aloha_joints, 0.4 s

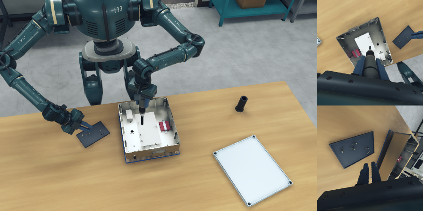R joints 61 52 -92 91 -67 43 -11, 439 -151 851, 1 65 -76, -49 66 56, 9. L joints 84 29 -77 93 85 -99 26, 487 109 1052, 1 -1 -100, -59 -81 0, 30. Torso joints 464. Base. Camera 1213 -8 1978, -60 16 -79, 20 98 4
[1.458, 0.515, -1.351, 1.617, 1.477, -1.724, 0.455, 0.27, 1.064, 0.908, -1.613, 1.597, -1.173, 0.752, -0.196, 0.09, 0.464, 0.000, 0.000, 0.000]

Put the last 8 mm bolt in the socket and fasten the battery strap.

[1.441, 0.735, -1.341, 1.650, 1.479, -1.709, 0.349, 0.00, 1.265, 0.770, -1.817, 1.520, -1.340, 1.023, 0.513, 0.09, 0.466, 0.000, 0.000, 0.000]
